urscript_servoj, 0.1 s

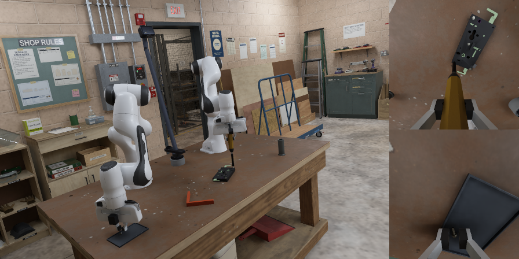R joints -17 32 -20 128 28 23 -179, 460 -705 28, 0 0 -100, 88 48 0, 13. L joints -34 -4 71 140 5 42 -12, 443 75 209, 0 1 -100, -70 -71 0, 28. Camera 1510 -1163 643, -73 66 -21, 69 72 -13
servoj([-0.3011, 0.5667, -0.3522, 2.2407, 0.4937, 0.4043, -3.1324]) # right
rq_move(212) # right
servoj([-0.5975, -0.0676, 1.2408, 2.4437, 0.0929, 0.7247, -0.2103]) # left
rq_move(166) # left

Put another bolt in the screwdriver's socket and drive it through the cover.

servoj([-0.5971, -0.0690, 1.2404, 2.4465, 0.0913, 0.7215, -0.2112]) # left
rq_move(255) # left
